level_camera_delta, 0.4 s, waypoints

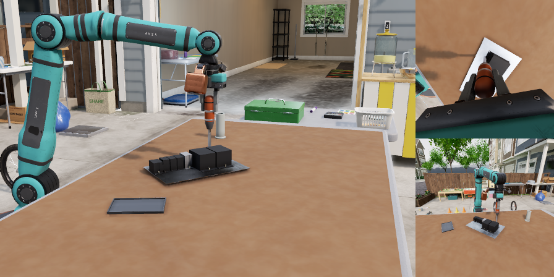R 5 279 1528, 0 100 0, 94 0 -34, 35. Camera 475, 0 25 97, 100 0 0

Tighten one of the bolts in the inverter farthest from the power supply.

R502502496500500500489
